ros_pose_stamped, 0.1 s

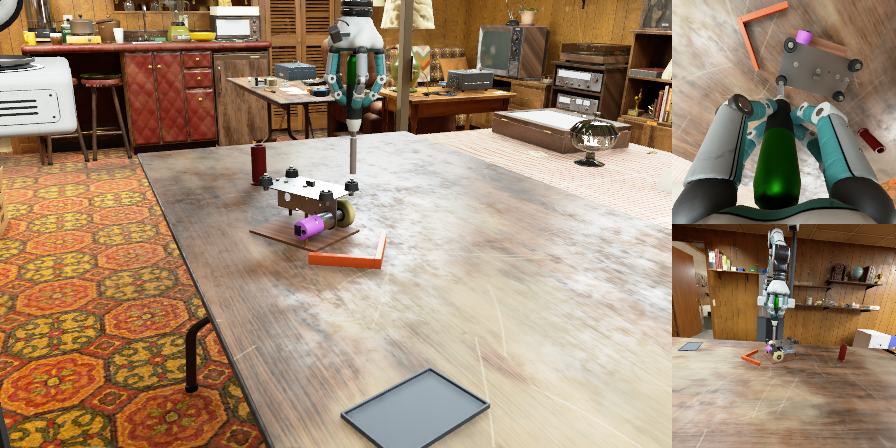R 657 66 275, -4 -2 -100, 18 98 -3, 22, tips 0 -27 148, 18 0 145, 7 13 145, -10 11 145, -21 -7 147. Base. Camera 171 -961 437, 38 86 -35, 92 -40 0
pose: {position: {x: 0.6567, y: 0.0659, z: 0.2746}, orientation: {x: -0.091, y: -0.996, z: 0.011, w: 0.020}}
gripper: {position: 0.0221}
thumb: {thumb_x: 0.0000, thumb_y: -0.0274, thumb_z: 0.1484}
index: {index_x: 0.0180, index_y: 0.0000, index_z: 0.1446}
middle: {middle_x: 0.0071, middle_y: 0.0128, middle_z: 0.1446}
ring: {ring_x: -0.0102, ring_y: 0.0113, ring_z: 0.1452}
little: {little_x: -0.0213, little_y: -0.0075, little_z: 0.1467}
base: {forward: 0.0000, left: 0.0000, turn_left: 0.000}

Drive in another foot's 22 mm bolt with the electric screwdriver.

pose: {position: {x: 0.6529, y: 0.0639, z: 0.2682}, orientation: {x: -0.091, y: -0.996, z: 0.012, w: 0.020}}
gripper: {position: 0.0070}
thumb: {thumb_x: -0.0010, thumb_y: -0.0012, thumb_z: 0.1336}
index: {index_x: 0.0001, index_y: -0.0091, index_z: 0.1367}
middle: {middle_x: 0.0076, middle_y: 0.0091, middle_z: 0.1433}
ring: {ring_x: -0.0071, ring_y: -0.0047, ring_z: 0.1362}
little: {little_x: 0.0097, little_y: -0.0085, little_z: 0.1280}
